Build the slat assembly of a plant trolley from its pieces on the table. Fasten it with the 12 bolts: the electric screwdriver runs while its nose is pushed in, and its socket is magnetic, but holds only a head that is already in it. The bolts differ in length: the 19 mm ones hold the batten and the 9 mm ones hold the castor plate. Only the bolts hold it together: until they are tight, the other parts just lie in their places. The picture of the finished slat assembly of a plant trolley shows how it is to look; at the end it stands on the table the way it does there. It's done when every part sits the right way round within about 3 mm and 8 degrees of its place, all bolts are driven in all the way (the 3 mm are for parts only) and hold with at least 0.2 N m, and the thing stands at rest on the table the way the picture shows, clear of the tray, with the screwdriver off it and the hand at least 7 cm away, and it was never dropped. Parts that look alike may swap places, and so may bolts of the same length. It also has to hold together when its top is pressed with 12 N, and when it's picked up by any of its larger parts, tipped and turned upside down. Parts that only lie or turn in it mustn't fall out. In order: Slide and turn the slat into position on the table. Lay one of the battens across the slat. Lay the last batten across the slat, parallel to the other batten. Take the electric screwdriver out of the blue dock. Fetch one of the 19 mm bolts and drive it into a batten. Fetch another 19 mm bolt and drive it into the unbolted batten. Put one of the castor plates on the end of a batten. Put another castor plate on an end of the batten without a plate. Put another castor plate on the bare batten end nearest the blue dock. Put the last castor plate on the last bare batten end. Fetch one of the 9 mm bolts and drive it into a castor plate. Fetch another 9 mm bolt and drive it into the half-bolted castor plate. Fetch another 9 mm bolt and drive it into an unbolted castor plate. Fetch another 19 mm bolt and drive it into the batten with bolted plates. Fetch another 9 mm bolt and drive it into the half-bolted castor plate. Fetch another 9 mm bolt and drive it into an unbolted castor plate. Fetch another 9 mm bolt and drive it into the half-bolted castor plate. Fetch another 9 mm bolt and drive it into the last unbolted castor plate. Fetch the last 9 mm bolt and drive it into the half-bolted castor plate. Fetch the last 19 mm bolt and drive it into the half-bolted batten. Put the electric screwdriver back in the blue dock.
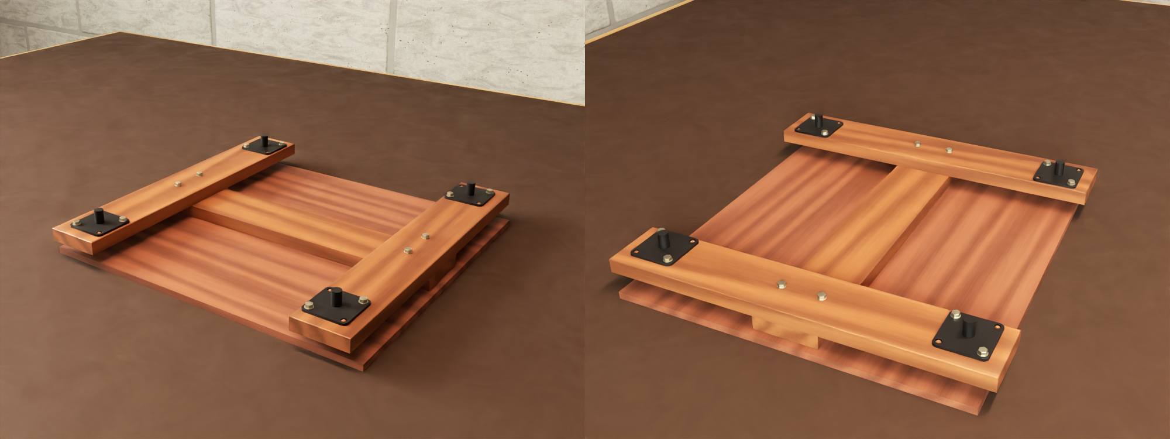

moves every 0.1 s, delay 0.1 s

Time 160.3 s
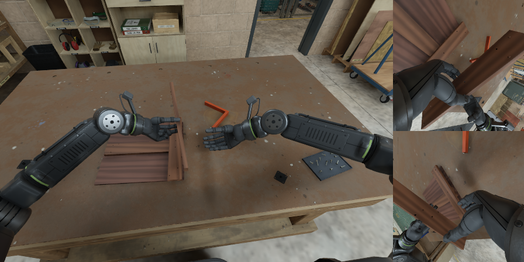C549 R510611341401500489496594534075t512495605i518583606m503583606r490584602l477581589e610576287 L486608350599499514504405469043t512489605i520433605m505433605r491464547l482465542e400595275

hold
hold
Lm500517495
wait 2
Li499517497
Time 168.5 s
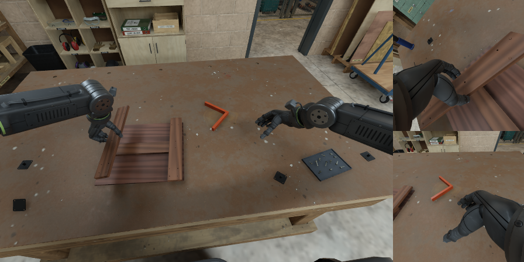C549 R559619355439578490512521597075t512495605i518583606m503583606r490584602l477581589e621563273 L424627352531595504595469499043t512490604i520434605m505434605r491464547l482465542e396553288

R532503509513485483500 L462511500496497525500e526486519
R532503508511484483500 L466513500497497522500
R531503508510483483500 L476516500498498516500t504467491
R530503509508483483500 L487519499
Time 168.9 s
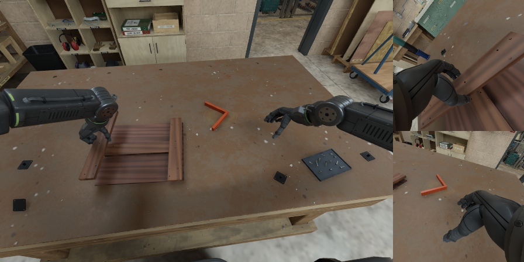C549 R570621358456589493498507600075t512495605i518583606m503583606r489584602l477581589e622563271 L411631353506600501600494503043t512490604i520434605m505434605r491464547l482465542e403548293

R530504509508482483500 L495515499
R530504509507482482500 Li498517497m500516495
R531505509507482482500 L499503499500500501500t502467491
R531504509507482482500
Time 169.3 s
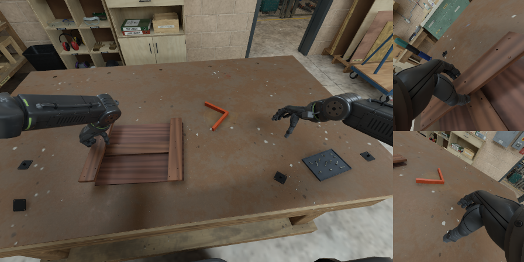C549 R580623361474596494479501598075t512495605i518583606m503583606r490584602l477581589e622563272 L409635353501600500600499504043t513490605i520434605m505434605r491464547l482465542e406551295

R530504508507483483500
R527504507506484485500
R521503505505487488500
R515501503504491491500
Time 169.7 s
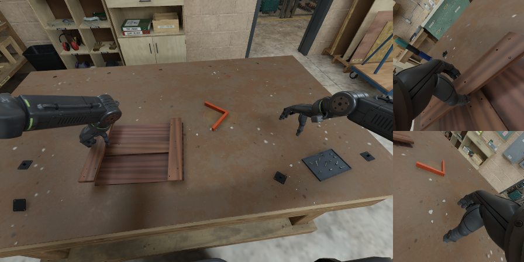C549 R590625364493600497461499592075t512495605i518583606m503583606r489584602l477581589e621563273 L409636353500600500600500504043t513490605i520434605m505434605r491464547l482465542e406551295

R508500501503495494500
R504499500
hold
Lt501467491
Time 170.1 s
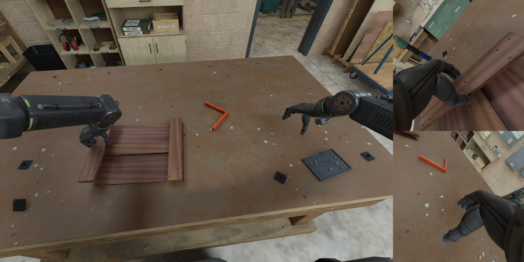C549 R593625365499600500456499590075t512495605i518583606m503583606r489584602l477581589e621564273 L409636353500600500600500504043t513490605i520434605m505434605r491464547l482465542e406551295

hold
hold
hold
Lt503467491
